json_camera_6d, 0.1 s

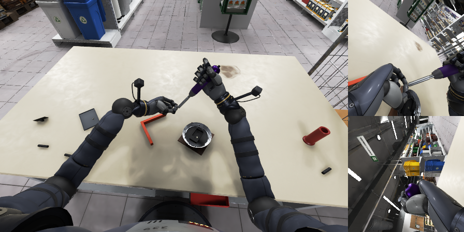R 81 -168 478, -72 -39 -57, -10 -76 65, 0, tips 35 60 105, 20 35 72, 5 35 71, -9 32 64, -22 31 61. L 18 -27 612, 93 33 15, -5 52 -85, 0, tips 18 -41 105, 19 -54 108, 7 -44 65, -10 -42 57, -22 -41 52. Base. Camera 1359, 0 -60 -80
{"right": {"position": [0.081, -0.168, 0.478], "rotation": [0.690, -0.520, -0.504, -0.100, -0.758, 0.645], "gripper": 0.000, "thumb": [0.035, 0.060, 0.105], "index": [0.020, 0.035, 0.072], "middle": [0.005, 0.035, 0.071], "ring": [-0.009, 0.032, 0.064], "little": [-0.022, 0.031, 0.061]}, "left": {"position": [0.018, -0.027, 0.612], "rotation": [0.359, -0.788, -0.501, -0.046, 0.521, -0.853], "gripper": 0.000, "thumb": [0.018, -0.041, 0.105], "index": [0.019, -0.054, 0.108], "middle": [0.007, -0.044, 0.065], "ring": [-0.010, -0.042, 0.057], "little": [-0.022, -0.041, 0.052]}, "base": [0.000, 0.000, 0.000]}

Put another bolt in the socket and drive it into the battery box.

{"right": {"position": [0.081, -0.168, 0.477], "rotation": [0.690, -0.522, -0.502, -0.101, -0.756, 0.647], "gripper": 0.000, "thumb": [0.034, 0.072, 0.098], "index": [0.021, 0.045, 0.054], "middle": [0.006, 0.042, 0.053], "ring": [-0.010, 0.043, 0.053], "little": [-0.023, 0.042, 0.050]}, "left": {"position": [0.018, -0.027, 0.610], "rotation": [0.354, -0.779, -0.518, -0.005, 0.552, -0.834], "gripper": 0.000, "thumb": [0.019, -0.045, 0.103], "index": [0.020, -0.051, 0.106], "middle": [0.007, -0.044, 0.065], "ring": [-0.010, -0.042, 0.057], "little": [-0.021, -0.040, 0.053]}, "base": [0.000, 0.000, 0.000]}
